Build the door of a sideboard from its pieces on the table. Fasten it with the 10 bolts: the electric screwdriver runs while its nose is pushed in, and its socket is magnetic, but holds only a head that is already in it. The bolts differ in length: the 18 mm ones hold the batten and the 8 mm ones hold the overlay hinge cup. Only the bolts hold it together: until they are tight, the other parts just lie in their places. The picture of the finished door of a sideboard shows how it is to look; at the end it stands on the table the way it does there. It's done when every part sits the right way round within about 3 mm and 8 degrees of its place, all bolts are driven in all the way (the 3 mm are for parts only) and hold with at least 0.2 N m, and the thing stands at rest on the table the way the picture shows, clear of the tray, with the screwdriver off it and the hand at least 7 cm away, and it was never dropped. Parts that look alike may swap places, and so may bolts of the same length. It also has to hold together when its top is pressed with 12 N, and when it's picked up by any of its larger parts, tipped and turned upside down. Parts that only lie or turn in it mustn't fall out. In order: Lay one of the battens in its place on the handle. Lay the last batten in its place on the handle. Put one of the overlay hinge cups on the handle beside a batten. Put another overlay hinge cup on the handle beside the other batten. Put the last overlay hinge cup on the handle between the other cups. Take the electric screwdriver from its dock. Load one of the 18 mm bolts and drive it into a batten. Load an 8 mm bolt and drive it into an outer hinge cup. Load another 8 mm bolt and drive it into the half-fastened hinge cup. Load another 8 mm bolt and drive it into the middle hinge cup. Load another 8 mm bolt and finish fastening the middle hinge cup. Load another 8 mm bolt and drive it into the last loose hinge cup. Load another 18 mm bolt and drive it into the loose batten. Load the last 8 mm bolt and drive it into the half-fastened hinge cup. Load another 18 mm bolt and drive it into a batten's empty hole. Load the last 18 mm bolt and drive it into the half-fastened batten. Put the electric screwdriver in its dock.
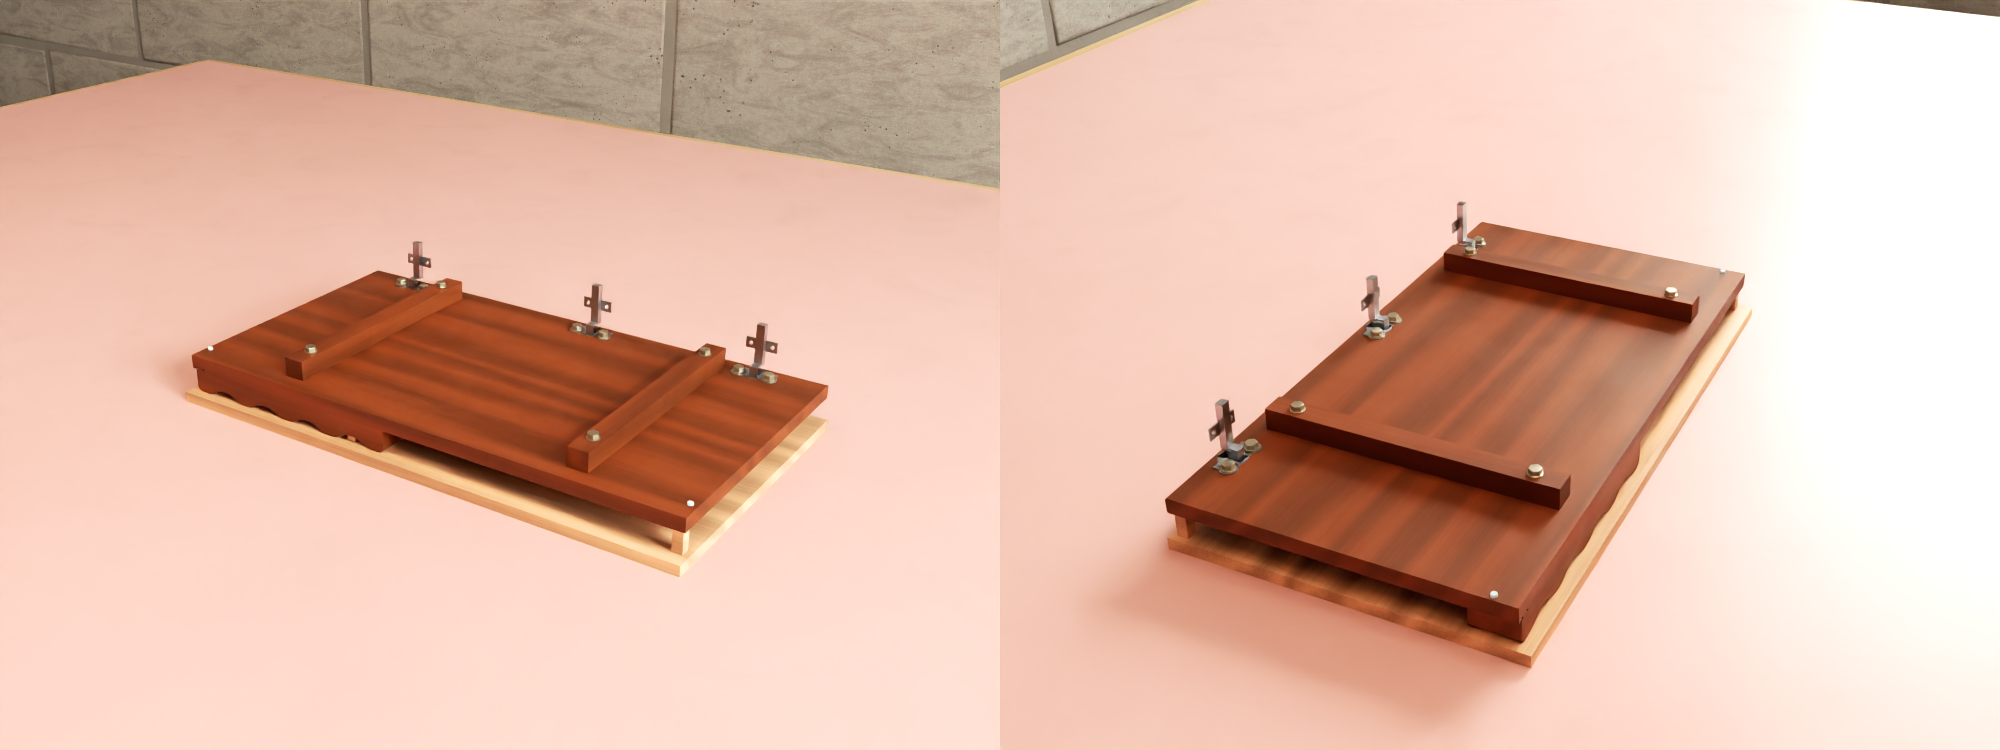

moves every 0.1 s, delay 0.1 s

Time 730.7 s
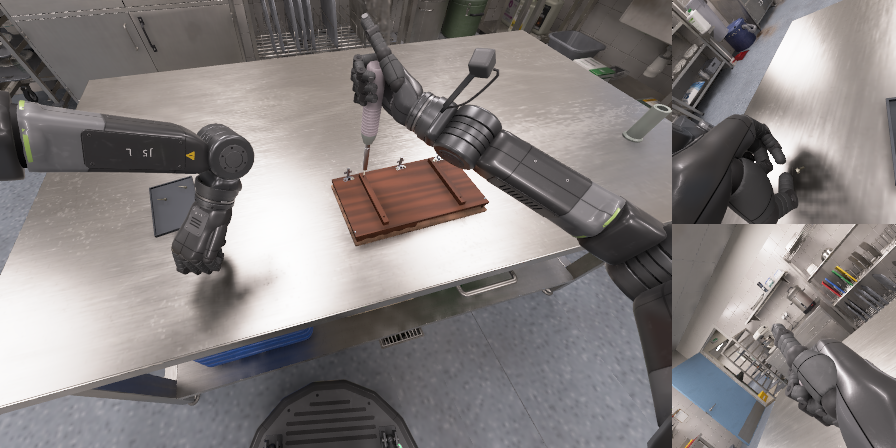C555 R503551361400494503504485599000t566595580i522534566m505530560r489528556l473536570e609575288 L442615311497600499547502588003t517466607i518440608m506456574r490460566l479461559e407531291

R500502498
R500501499
R500502499
R500501499
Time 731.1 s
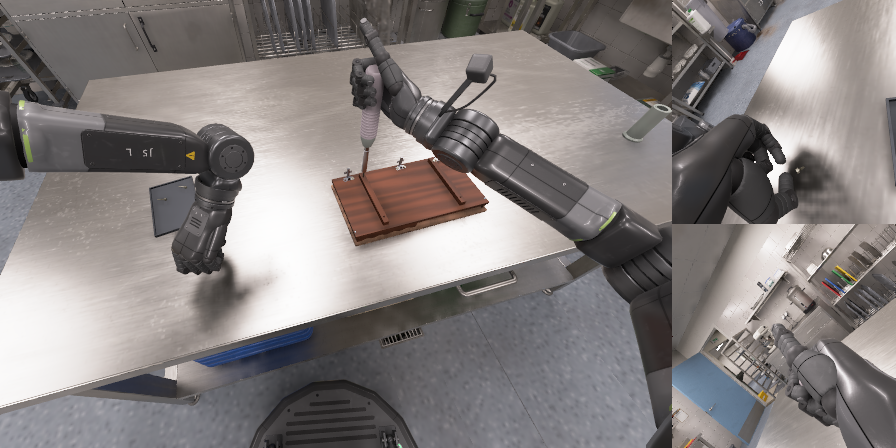C555 R503552361400494503504485599000t566595580i522534566m505530560r489528556l473536570e608576288 L442615311497600499547502588003t517466607i518440608m506456574r490460566l479461559e407531291

R499502498
R499503498
R499504498
R500504499500500499500
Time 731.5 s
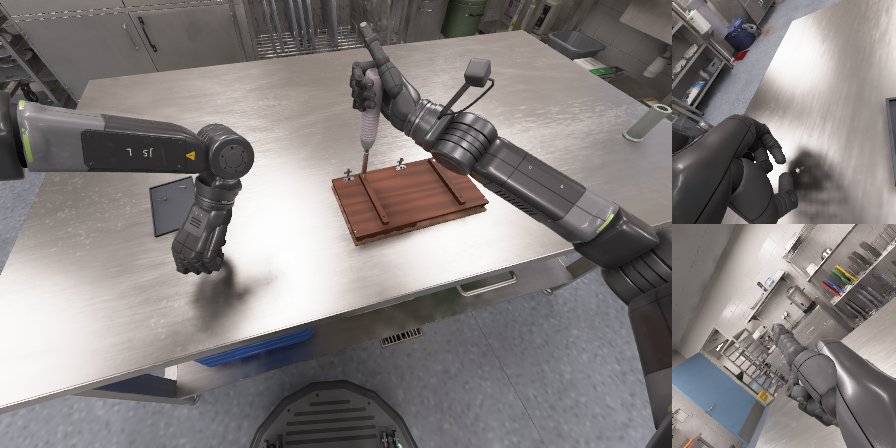C555 R502553360400494503504484599000t566595580i522534566m505530560r489528556l473536570e608577287 L442615311497600499547502588003t517466607i518440608m506456574r490460566l479461559e407531291

R500504499
R500503499
R500498499
hold
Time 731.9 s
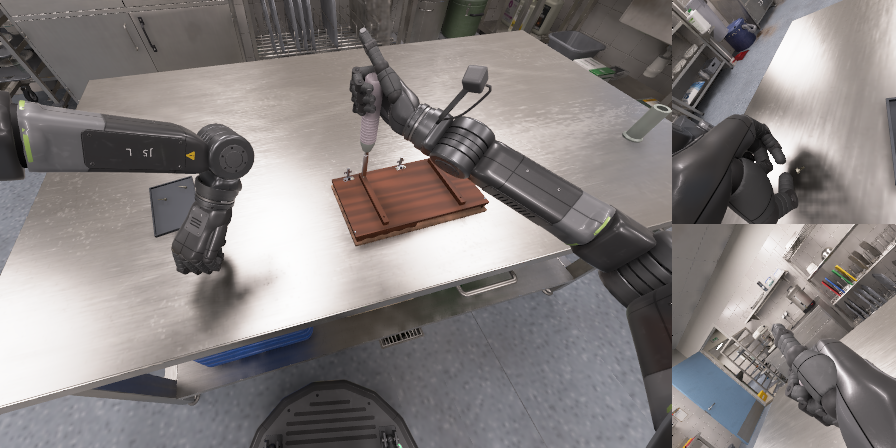C555 R503555360400494503503484599000t566595580i522534566m505530560r489528556l473536570e608578287 L442615311497600499547502588003t517466607i518440608m506456574r490460566l479461559e407531291

hold
hold
hold
hold
